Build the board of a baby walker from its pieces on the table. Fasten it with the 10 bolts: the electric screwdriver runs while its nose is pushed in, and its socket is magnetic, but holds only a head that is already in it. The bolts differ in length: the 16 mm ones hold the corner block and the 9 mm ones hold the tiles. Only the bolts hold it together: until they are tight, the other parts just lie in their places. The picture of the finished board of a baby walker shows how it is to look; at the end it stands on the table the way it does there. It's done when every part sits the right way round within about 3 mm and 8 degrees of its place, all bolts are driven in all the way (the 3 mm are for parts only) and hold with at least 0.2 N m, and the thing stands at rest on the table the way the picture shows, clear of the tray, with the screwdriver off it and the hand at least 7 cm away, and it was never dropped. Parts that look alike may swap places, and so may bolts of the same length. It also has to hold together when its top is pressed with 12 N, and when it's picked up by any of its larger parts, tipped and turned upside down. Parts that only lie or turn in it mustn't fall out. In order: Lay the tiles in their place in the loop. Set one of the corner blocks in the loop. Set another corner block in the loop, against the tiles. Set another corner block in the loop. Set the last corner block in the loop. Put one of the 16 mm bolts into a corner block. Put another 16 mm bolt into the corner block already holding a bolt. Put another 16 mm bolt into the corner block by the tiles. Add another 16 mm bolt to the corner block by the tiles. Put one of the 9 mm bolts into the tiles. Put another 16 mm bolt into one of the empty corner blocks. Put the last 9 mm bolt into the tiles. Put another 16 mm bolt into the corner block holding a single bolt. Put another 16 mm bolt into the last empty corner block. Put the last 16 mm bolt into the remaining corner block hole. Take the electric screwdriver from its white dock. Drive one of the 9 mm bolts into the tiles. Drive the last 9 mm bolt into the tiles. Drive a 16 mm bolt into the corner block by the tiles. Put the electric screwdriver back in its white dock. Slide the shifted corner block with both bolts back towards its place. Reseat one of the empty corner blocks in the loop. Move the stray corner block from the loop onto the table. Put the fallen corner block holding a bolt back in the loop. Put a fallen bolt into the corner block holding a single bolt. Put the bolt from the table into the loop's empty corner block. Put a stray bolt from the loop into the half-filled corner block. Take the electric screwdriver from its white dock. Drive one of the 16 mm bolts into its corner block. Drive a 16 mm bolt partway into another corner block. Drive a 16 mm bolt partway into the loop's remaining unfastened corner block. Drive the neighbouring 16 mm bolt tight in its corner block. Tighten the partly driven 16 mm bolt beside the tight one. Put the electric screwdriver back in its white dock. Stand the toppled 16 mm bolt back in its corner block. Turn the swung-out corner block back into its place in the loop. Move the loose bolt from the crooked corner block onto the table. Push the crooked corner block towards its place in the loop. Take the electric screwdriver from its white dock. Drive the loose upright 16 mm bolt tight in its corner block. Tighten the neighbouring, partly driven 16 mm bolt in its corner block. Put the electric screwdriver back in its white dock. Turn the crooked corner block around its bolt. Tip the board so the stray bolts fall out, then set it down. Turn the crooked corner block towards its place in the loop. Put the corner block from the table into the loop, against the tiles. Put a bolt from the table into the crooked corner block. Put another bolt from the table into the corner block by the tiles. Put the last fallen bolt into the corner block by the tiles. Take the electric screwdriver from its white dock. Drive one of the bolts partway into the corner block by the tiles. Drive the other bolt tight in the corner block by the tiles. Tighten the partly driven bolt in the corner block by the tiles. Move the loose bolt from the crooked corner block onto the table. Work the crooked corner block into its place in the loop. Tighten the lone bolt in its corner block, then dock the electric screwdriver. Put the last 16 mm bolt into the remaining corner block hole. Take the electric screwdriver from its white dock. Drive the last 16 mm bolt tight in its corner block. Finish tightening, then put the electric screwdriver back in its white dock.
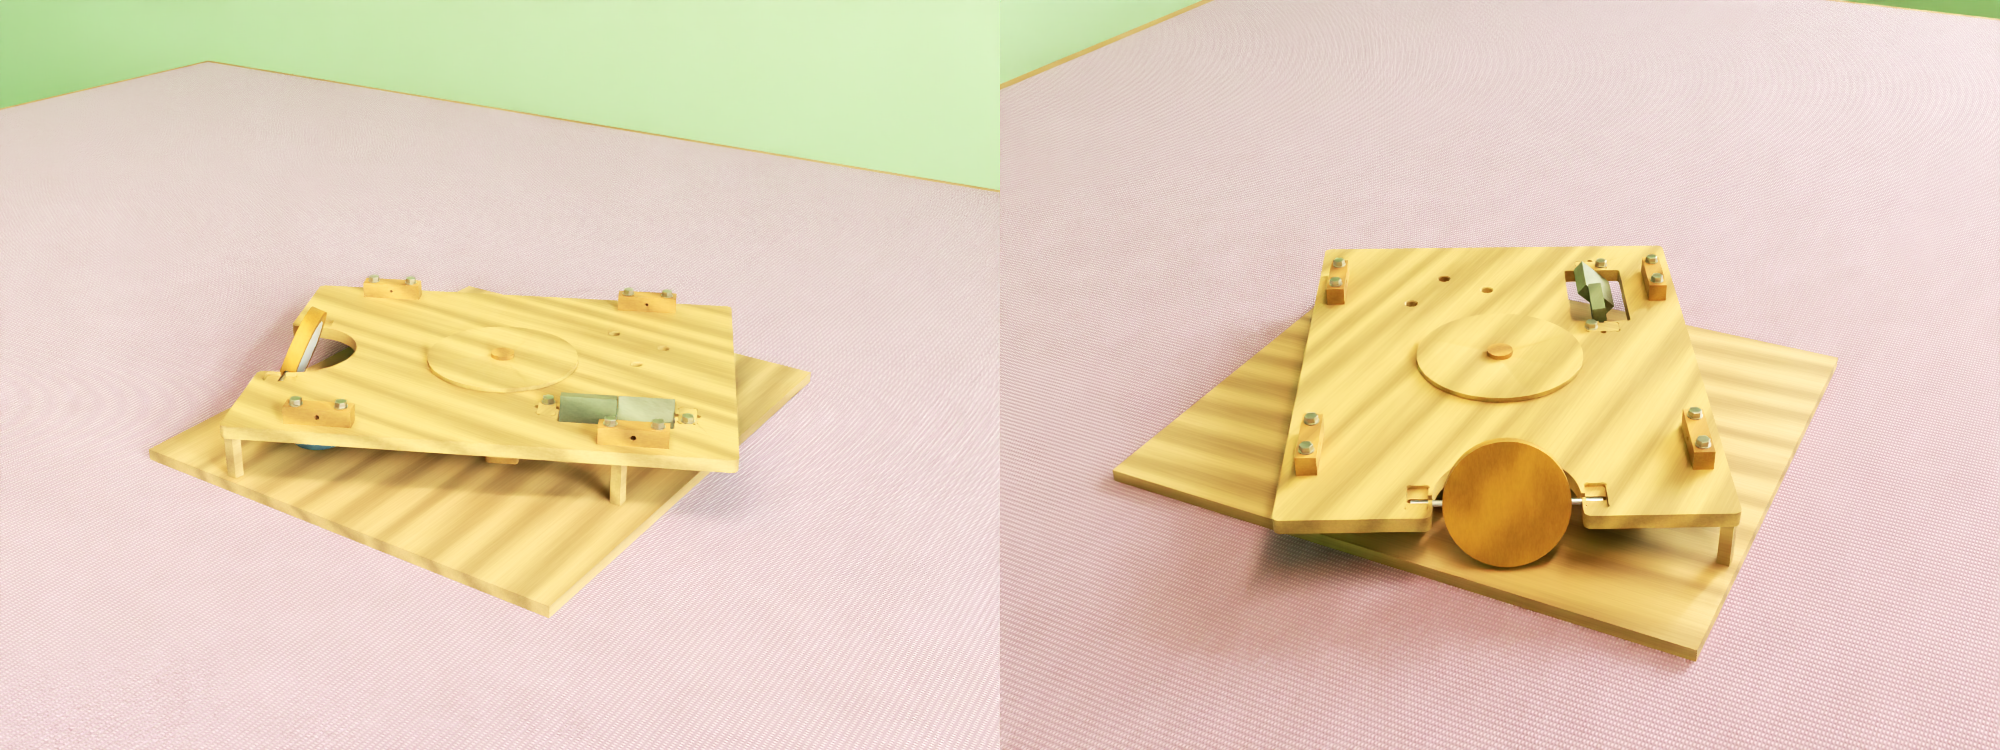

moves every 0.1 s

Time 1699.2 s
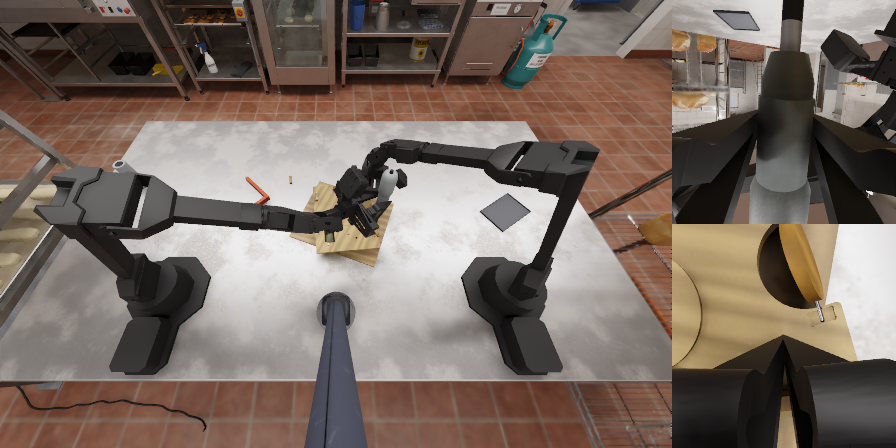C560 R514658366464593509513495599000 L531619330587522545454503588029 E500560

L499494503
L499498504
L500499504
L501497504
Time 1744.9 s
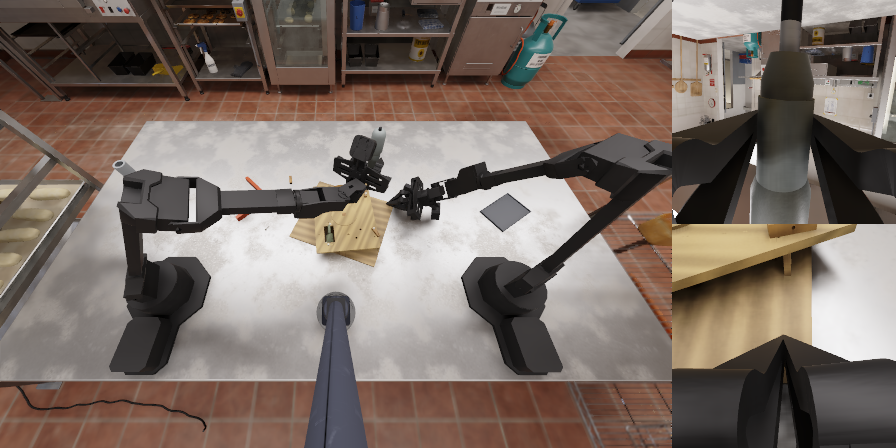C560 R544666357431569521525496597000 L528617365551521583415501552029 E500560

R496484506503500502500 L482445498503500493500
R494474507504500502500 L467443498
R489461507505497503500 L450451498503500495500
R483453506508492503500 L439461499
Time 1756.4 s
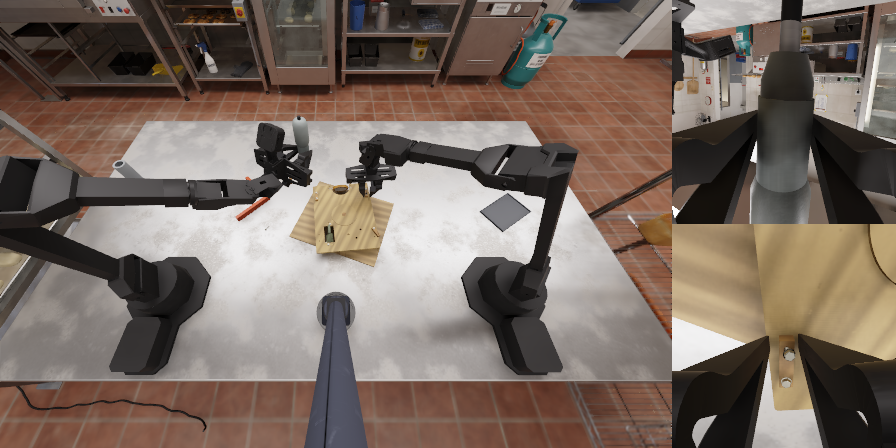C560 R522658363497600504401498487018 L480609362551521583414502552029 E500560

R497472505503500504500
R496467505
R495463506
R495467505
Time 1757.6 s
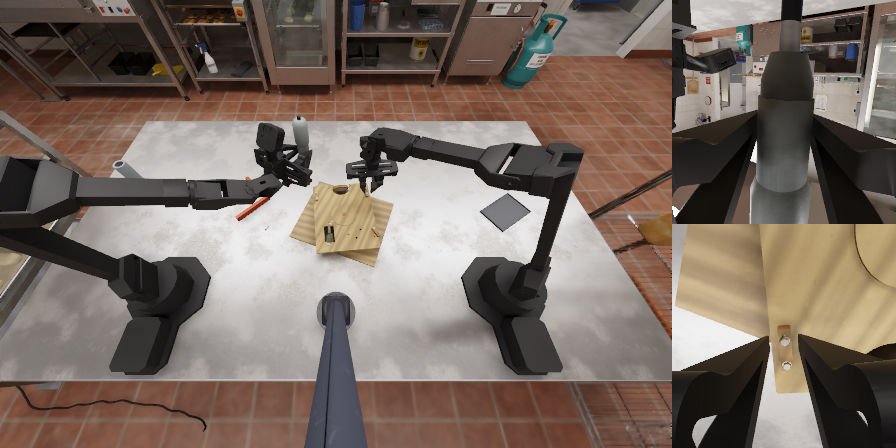C560 R523654364497600504401498487018 L480609362551521583414502552029 E500560

R496479504
hold
hold
hold
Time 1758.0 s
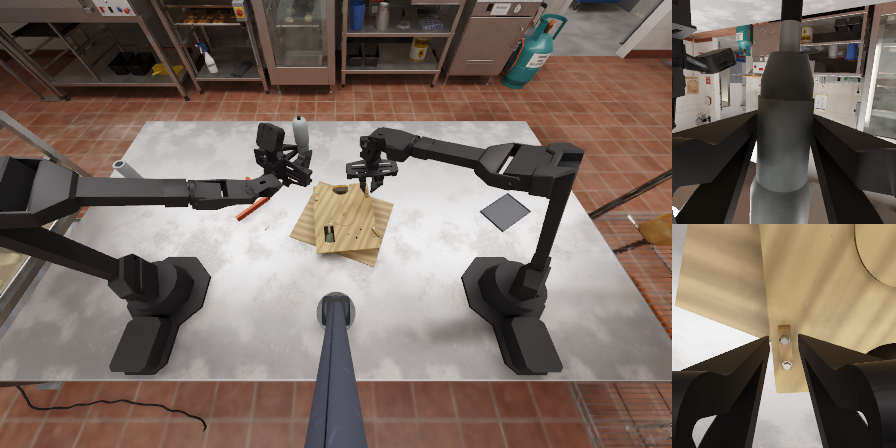C560 R523654364497600504401498487018 L480609362551521583414502552029 E500560

hold
hold
hold
hold
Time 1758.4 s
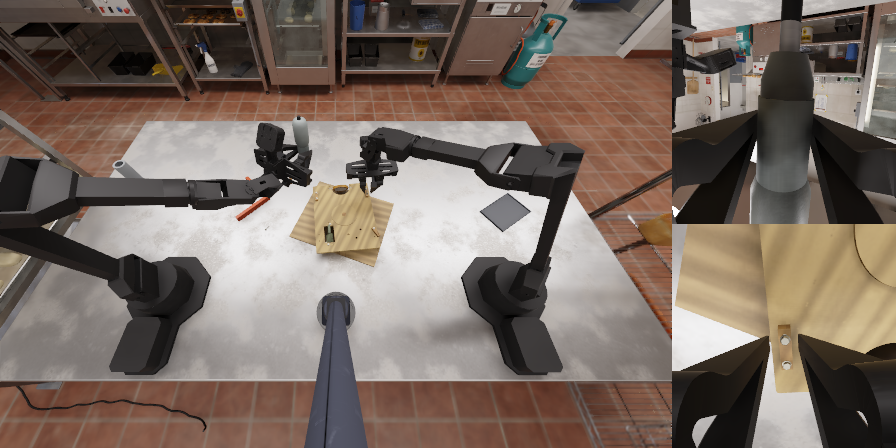C560 R523654364497600504401498487018 L480609362551521583414502552029 E500560

hold
hold
hold
hold
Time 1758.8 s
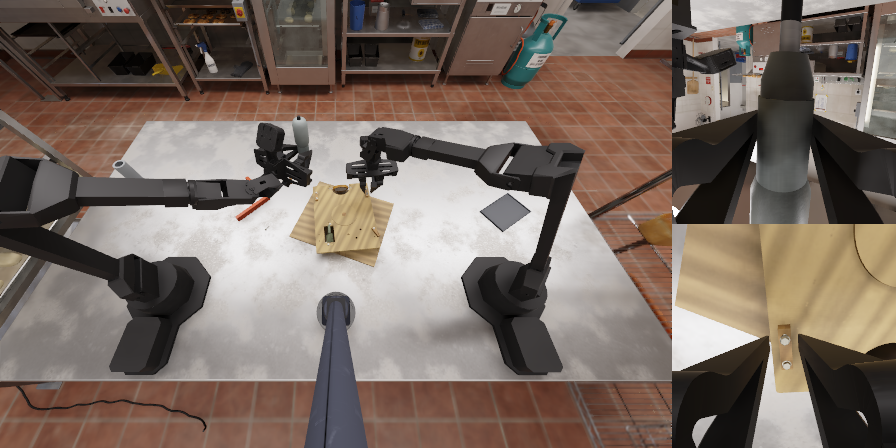C560 R523653364497600504401498487018 L480609362551521583414502552029 E500560

hold
hold
hold
hold
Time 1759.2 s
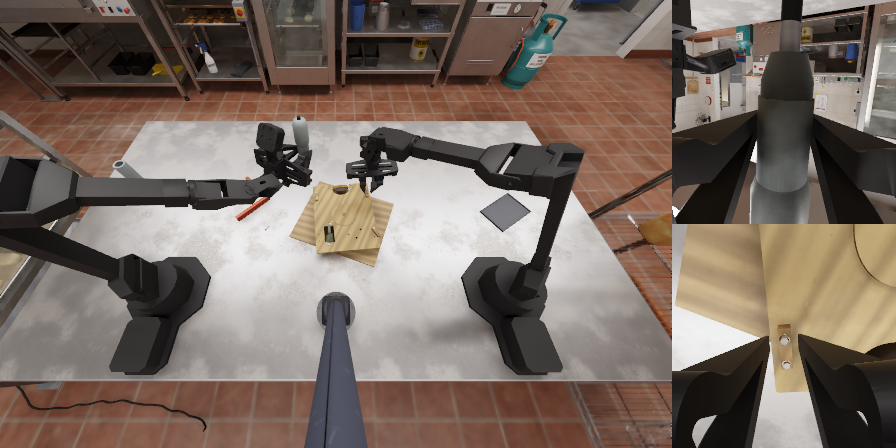C560 R523653364497600504401498487018 L480609362551521583414502552029 E500560

hold
hold
hold
hold
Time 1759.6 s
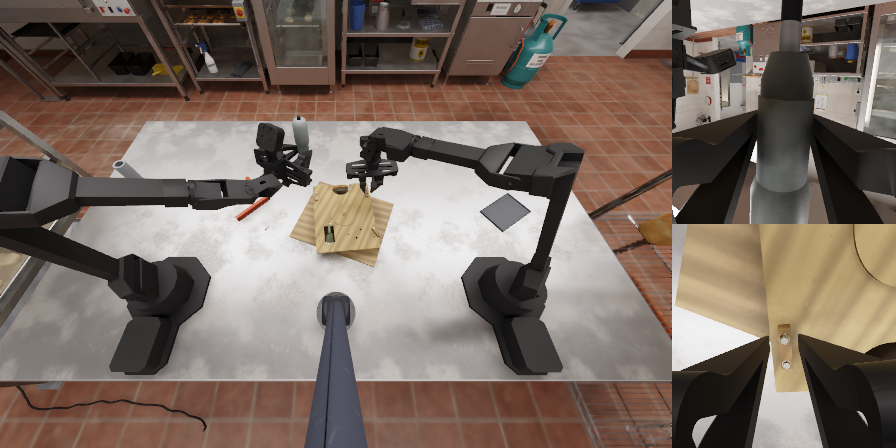C560 R523653364497600504401498487018 L480608362551521583414502552029 E500560

hold
hold
hold
hold
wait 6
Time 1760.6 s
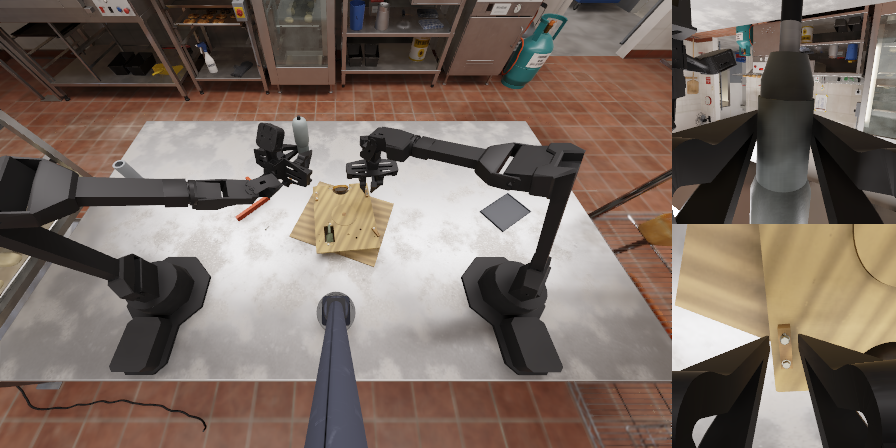C560 R522653364497600504401497487018 L480608362551521583414502552029 E500560

hold
hold
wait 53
R497481503
R497475503
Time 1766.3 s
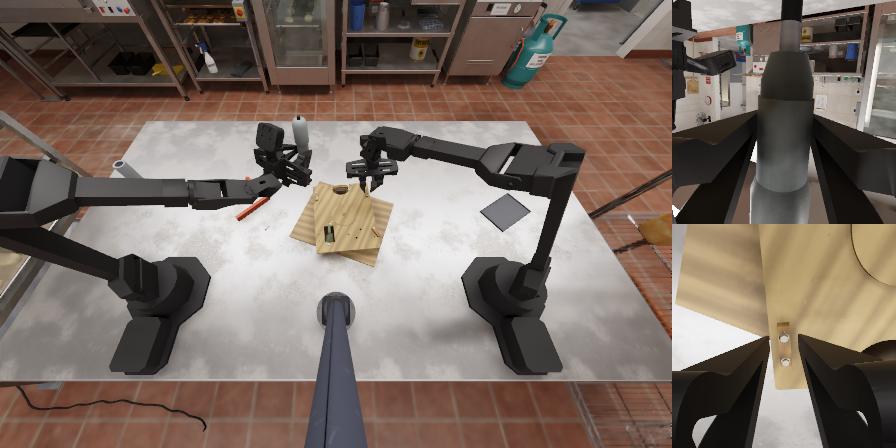C560 R522653364497600505401497487018 L480608362551521583415502552029 E500560

R498469501502501504500
R499466497499503506500
R499467493496507509500
R498474490493511513500
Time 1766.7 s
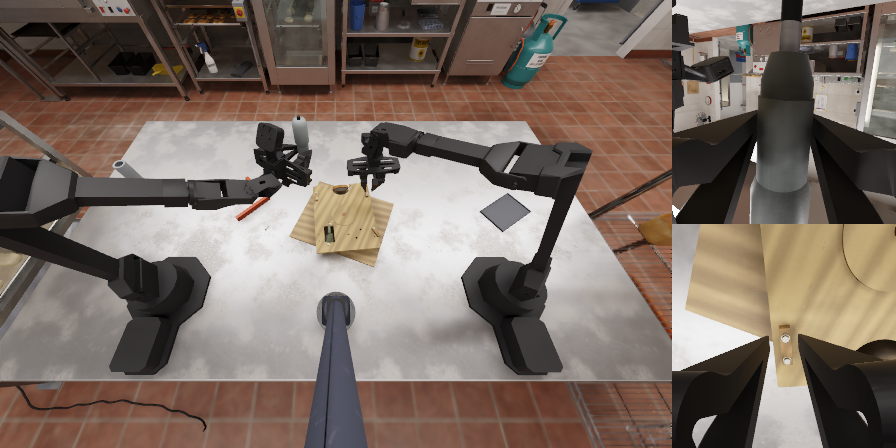C560 R523649362495600502401495489018 L480608362551521583415502552029 E500560

R498483488492514515500
R498490487491516516500
R497492487491517516500
R497491488490517516500
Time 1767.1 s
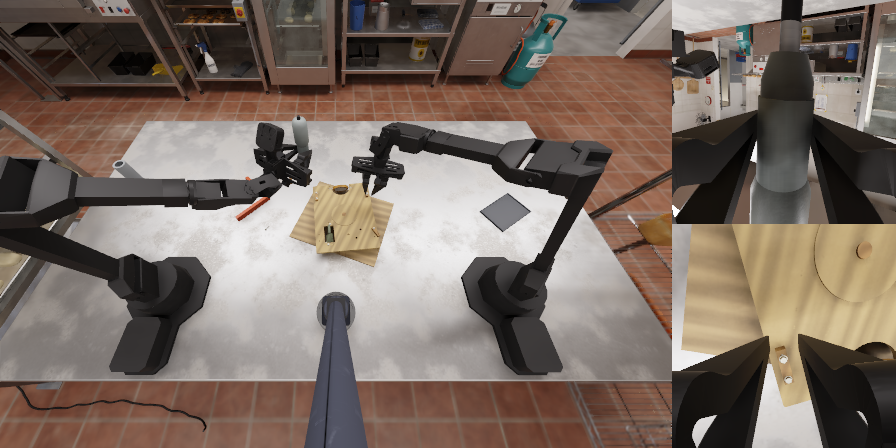C560 R523649358481598492402482507018 L480608362551521583415502552029 E500560

R498489489490518515500
R498488491491518515500
R498487493491519514481
R498487494492519514500
